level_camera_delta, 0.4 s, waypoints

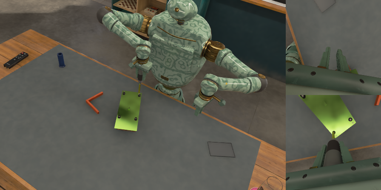R 75 926 1052, 2 100 1, -85 1 52, 33. L 376 909 786, -2 100 0, -72 -1 -70, 18. Base. Camera 1930, 7 71 70, 100 -9 0

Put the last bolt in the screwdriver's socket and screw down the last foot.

R500499500500500500490 L502499499500500499500 B500500500
